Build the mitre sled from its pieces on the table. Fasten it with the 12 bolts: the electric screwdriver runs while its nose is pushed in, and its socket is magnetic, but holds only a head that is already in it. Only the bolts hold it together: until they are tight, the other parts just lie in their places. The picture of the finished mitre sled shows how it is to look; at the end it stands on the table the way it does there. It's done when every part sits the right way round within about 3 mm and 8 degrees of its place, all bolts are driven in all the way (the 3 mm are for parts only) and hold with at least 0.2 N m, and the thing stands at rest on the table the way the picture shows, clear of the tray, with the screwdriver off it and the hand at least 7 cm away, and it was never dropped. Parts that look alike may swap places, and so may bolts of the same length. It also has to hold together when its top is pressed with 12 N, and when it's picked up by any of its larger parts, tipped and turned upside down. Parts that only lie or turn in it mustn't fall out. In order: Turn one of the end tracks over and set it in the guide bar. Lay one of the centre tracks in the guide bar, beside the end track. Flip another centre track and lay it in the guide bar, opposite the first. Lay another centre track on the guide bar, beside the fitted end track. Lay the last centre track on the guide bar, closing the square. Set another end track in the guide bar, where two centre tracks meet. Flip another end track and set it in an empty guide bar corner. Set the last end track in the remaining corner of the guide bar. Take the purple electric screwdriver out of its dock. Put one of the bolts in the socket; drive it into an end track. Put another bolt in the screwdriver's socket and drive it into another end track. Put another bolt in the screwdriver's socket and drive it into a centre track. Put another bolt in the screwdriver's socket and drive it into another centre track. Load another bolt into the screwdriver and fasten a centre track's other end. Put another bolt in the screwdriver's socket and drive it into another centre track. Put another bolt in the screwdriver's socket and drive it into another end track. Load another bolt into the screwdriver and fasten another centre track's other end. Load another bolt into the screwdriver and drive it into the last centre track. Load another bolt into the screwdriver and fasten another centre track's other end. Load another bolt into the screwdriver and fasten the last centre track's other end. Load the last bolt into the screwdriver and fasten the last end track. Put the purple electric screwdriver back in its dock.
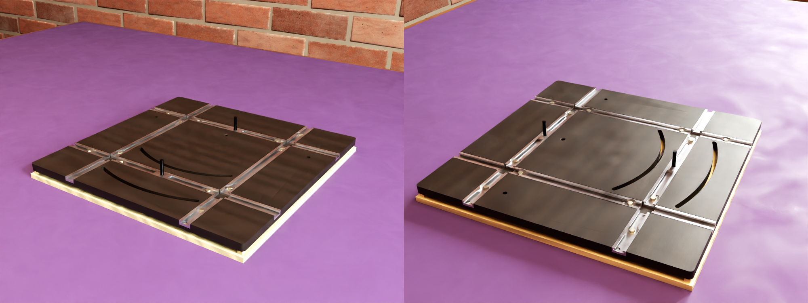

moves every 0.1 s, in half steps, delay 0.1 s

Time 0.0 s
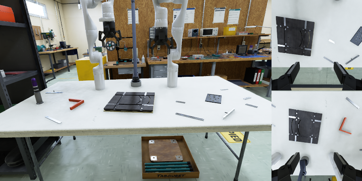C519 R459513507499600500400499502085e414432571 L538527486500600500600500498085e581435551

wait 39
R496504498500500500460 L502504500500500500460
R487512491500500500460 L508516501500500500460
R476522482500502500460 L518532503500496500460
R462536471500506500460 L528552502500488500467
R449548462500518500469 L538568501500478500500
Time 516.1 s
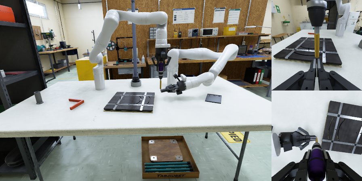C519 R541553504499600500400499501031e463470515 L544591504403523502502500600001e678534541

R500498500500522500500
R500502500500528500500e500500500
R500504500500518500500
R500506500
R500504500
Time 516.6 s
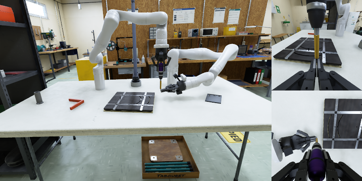C519 R541554504499600500401499516031e464470515 L544591504403522502502500600001e678534541

R500502500
R500498500
R500494500500506500500
R500494500500520500500 L500498500
R500498500500526500500
R500502500500518500500
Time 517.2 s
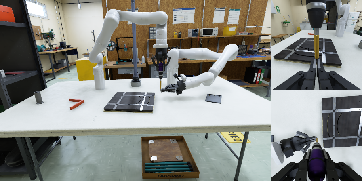C519 R541553504499600500403499525031e464470516 L544590504403522502502500600001e678534541

R500506500
hold
R498502500
R500498502
R500494500500506500500
R500494500500520500500
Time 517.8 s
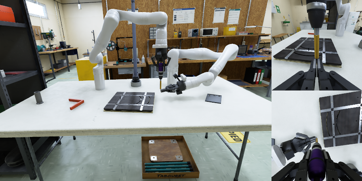C519 R541554504499600500405499530031e464470516 L544591504403523502502500600001e678534541

R500498500500526500500
R500504500500518500500
R500506500
hold
hold
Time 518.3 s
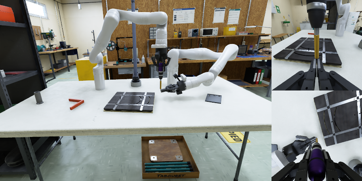C519 R541554503499600500410499543031e464469517 L544591504403523502502500600001e678534541

R500500500500500500500
R500498500
hold
hold
R500500500
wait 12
L500500500500500500514
L500500500500500500505
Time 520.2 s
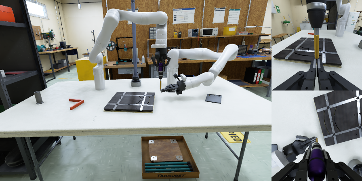C519 R541554503499600500410499543031e464469517 L544591504403522502502500600001e678534541

hold
hold
hold
hold
R500496500
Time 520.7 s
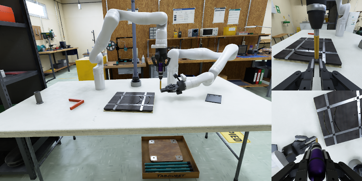C519 R541554503499600500410499543031e464469517 L544591504403522502502500600011e678534541

R500488500 L510498501
R498480500 L520494500
R489482493 L528490498
R479490484 L532488499
R457502465 L554490500498500496500
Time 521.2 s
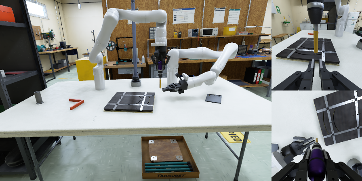C519 R540551503499600500410499543031e463468518 L547589504403522502502500600011e679532544

R438508451 L576492500493502491500
R423514438 L596498500482506473500
R418516434 L606502499473510458500
R416518435e431496467 L612504501468516450500
R416524435 L612504501468520446500
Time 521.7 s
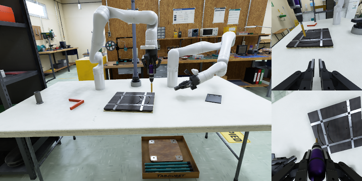C519 R524554490499600500410500543031e449464512 L569588504408540501506511599011e679511556

R431532443 L612504501469522444500e446364524
R448540458 L612502501471526444500
R472540478 L615504503475528444500
R487532491 L616504501478530446500
R498520498 L616504499482532445500
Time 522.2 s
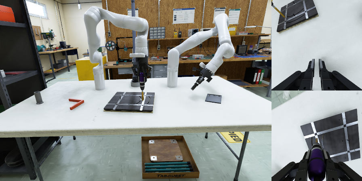C519 R508563477499600500410499543031e436466505 L599589505438579501536527589011e666479564

R500512498 L616504499483534443500
R500506500 L616506499487536443500
R500502500 L614510501491536445500
R500500500 L600522500494530454500
L582532499495522464500
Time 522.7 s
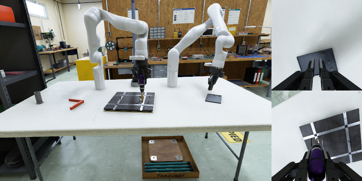C519 R508567477499600500410499543031e436467504 L633591505487599501574509567011e651461564

L554534498498514478500
L526528496
L510522497
L504514500
L502506500
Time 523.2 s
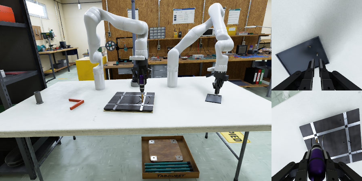C519 R507567477499600500410499543031e436467504 L643599504499600500580500561011e650462558

L500504500
hold
L500502500
hold
L500500500
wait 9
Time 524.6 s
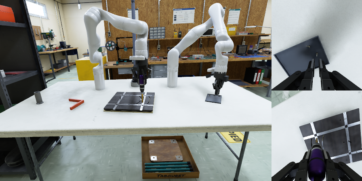C519 R508567477499600500410499543031e436467504 L643600504500600500580500561011e650462557

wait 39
R502500500 L496508506
L493514511
R502502500 L493518509
L496514504
R500504500 L498512504
R500504498 L500508502
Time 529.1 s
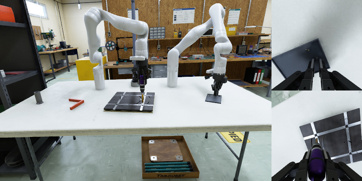C519 R508567477499600500410499543031e437468504 L642603506500600500580500561011e651463556

R500506498
R500504500 L500502498
hold
R500500500
hold
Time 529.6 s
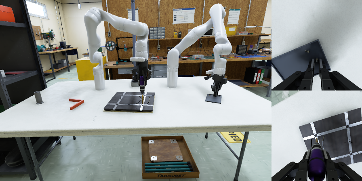C519 R508569476499600500410499543031e437468504 L642604506500600500580500560011e651463555

L502500502500500498496
hold
L500500500
hold
L498496500
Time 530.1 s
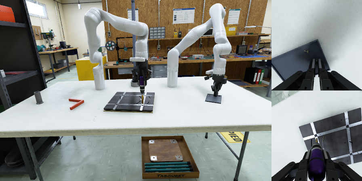C519 R508569476499600500410499543031e437468504 L642604506501600500580499560006e651463555

L498488502
L498488504
L498500504
L498508502
L498508500
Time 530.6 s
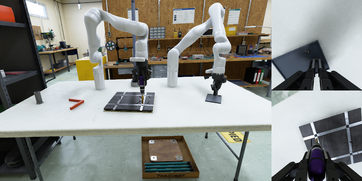C519 R508569476499600500410499543031e437468504 L642603507501600500580499560006e650462556

L500506500
hold
L500502500500500500504
hold
hold
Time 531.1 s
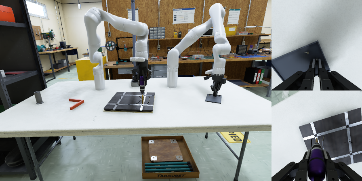C519 R508569476499600500410499543031e437468504 L642604507501600500580500560007e650463555

hold
hold
L504498496
hold
L504500496
L502504498
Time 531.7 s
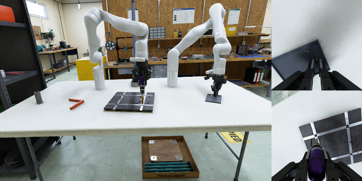C519 R508569476499600500410499543031e437468504 L642604506501600500580499560010e650463555

L502504498
hold
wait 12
L500502500500500500490
hold
R498500500
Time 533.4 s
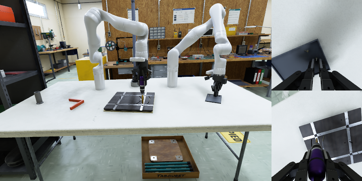C519 R508569476499600500410499543031e437468504 L642604506501600500580499560010e651463555

hold
L500500500
R500502498
R502502500
hold
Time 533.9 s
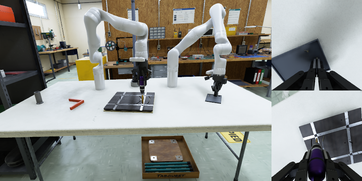C519 R508569476499600500410499543031e436468504 L642604506501600500580499560001e651463555

R500504504
R498506502
R498508502
R496510500
R496514502
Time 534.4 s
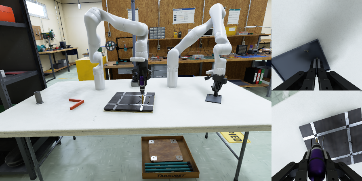C519 R508569477499600500410499543031e437468504 L642604506501600500580499560001e651463555

R496514502
hold
hold
hold
hold
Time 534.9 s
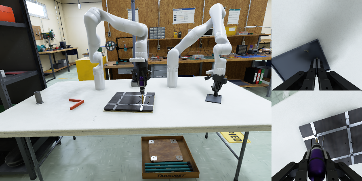C519 R508570477500600499410500543031e436468504 L642604506501600500580499560001e651463555

hold
R498512502
hold
hold
hold
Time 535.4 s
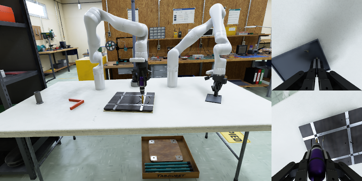C519 R508570477500600499410500543031e436468504 L642604506501600500580499560001e651463555

R496512502
hold
R498512500
R498512500
hold
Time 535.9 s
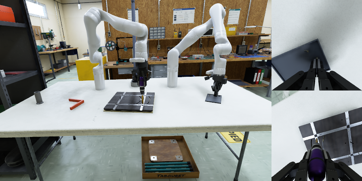C519 R508570477499600500410500543031e436468504 L642604506501600500580499560001e651463555

hold
hold
hold
R496512502
hold
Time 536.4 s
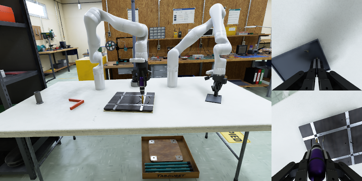C519 R508570477500600500410500543031e436468504 L642604506501600500580499560001e651463555

hold
hold
hold
R498512502
hold
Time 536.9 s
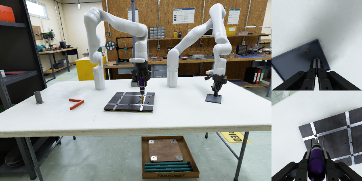C519 R508570477500600499410500543031e436468504 L642604506501600500580499560001e651463555

hold
hold
hold
hold
hold
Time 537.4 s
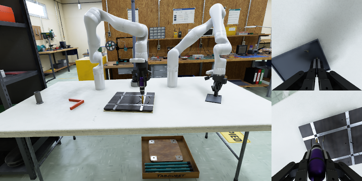C519 R508570477500600499410500543031e437468504 L642604506501600500580499560001e651463555

hold
hold
hold
hold
hold
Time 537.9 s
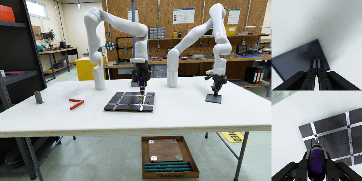C519 R508570477499600499410500543031e437468504 L642604506501600500580499560001e651463555

hold
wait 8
R498508500 L500496500
R498504500 L498482500
R500498500 L492462499
R500494500 L478444498500498504500
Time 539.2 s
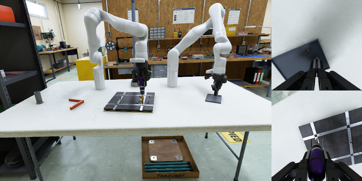C519 R508570477499600500410500543031e437468503 L642601506501600500580499560001e650462556

R500486500 L458438497501494510500
R500472500 L428450500502484524500
R502452502 L402470500505476538500
R510434505 L390486499508470548500
R519424516 L387494497510468553500
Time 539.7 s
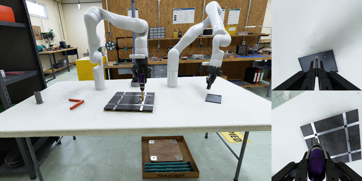C519 R508565476499600500410499543031e436466505 L627589506486599500572510569001e647458563

R539420531 L387498497512468553500
R556436546 L385498497514468553500
R571460558 L385498497518470553500
R579480564 L387498497520472555500
R584496565 L385498497522474554500
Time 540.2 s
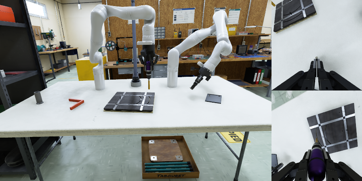C519 R519548486499600500410499543031e445463512 L598588505444583501540526588001e662474562

R579500564 L385498497526476554500
R569504557 L387496497528480552500
R552508542 L389496497530482552500
R534508525 L388498499530484552500
R521506516e514510499 L394506499528486546500
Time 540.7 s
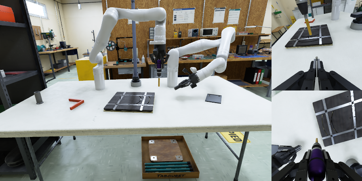C519 R539549502498600500410499543031e462467518 L565587504410543503509512599001e676504554

R511506509 L408518499521490534500
R504508504 L426522500514494521500
L444514503507498509500
L462506503
R500498500
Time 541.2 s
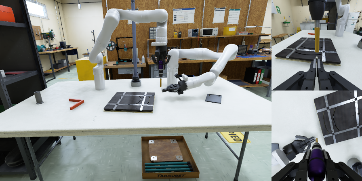C519 R541550504499600500410499543031e464468518 L545590504402522502502500600001e678534543

R500498500 L496500500
hold
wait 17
R500500500500492500500
R500504500500480500500
R500508500500470500500
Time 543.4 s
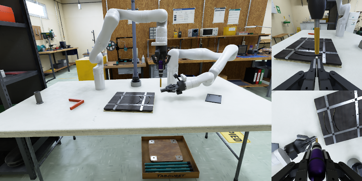C519 R541550504499600500409499541031e464468518 L544591504403522502502500600001e678535542

R500508500500466500500
R502506500500468500500
R500506498500470500500
R500506500500478500500
R500502500500488500500
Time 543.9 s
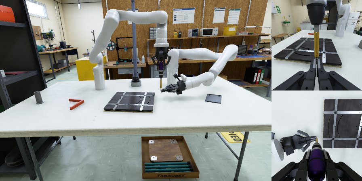C519 R542552503499600500401499517031e464470516 L544591504403522502502500600001e678535542

R500502500500494500500
R500502500
R500502500
hold
R500500500
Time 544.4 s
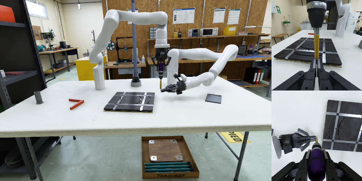C519 R541554504499600500400499508031e463470515 L544591504403522502502499600001e678535542

hold
R500502500
R500504500
R500506500
hold
R500502500 L498496500
R500498500
R500496500500492500500
R502498500500476500500
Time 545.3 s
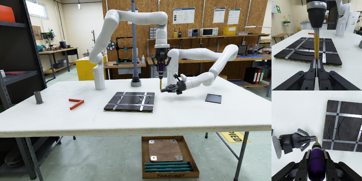C519 R541554503499600499400499508031e464471515 L544591503403523502502499600001e678534542

R502502500500474500500
R500506498500486500500
R500508500500496498500
hold
R500502500
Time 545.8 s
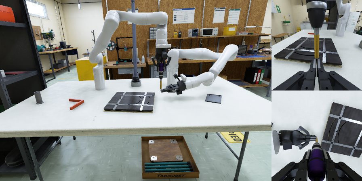C519 R542554503499600499400499493031e464471514 L544591503403523502502500600001e678534542

R500496500
R502496500500492500500
R502498500500476500500
R502502500500474498500
R500506500500486498500
